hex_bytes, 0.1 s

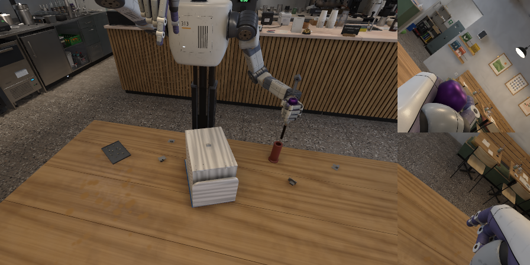R -73 107 518, 0 100 0, -22 0 -98, 72, tips 15 -12 123, 15 105 124, 6 44 74, -10 40 67, -21 39 60. L 317 406 662, -89 -11 -45, -46 10 88, 0, tips 35 -62 104, 20 -34 73, 5 -35 72, -9 -31 65, -21 -30 62. Base. Camera 712, 0 62 79, 100 0 0

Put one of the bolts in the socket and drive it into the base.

7FC80080180080080047080183180C8017A580A800800800800800800800800800803803804800800800FFF800800800800800800800800800800800800800800800800800800
